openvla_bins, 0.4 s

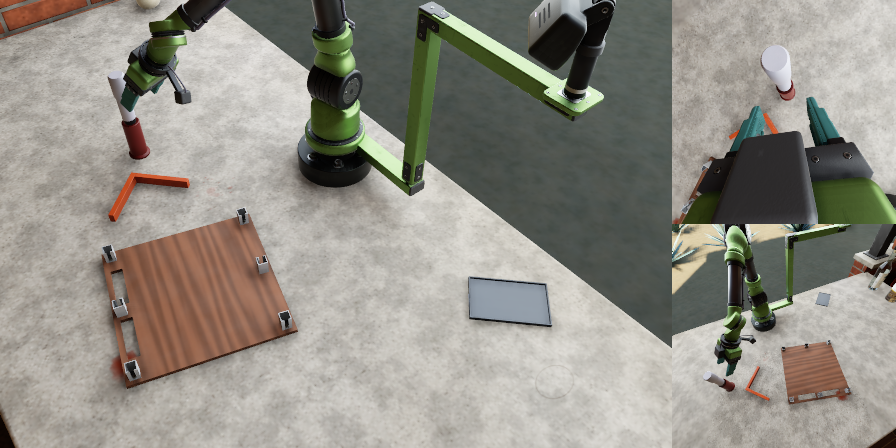R -407 -269 1307, -48 33 81, 53 -63 57, 62. Camera 970, 0 -68 -74

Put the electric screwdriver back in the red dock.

136 128 122 128 128 128 169
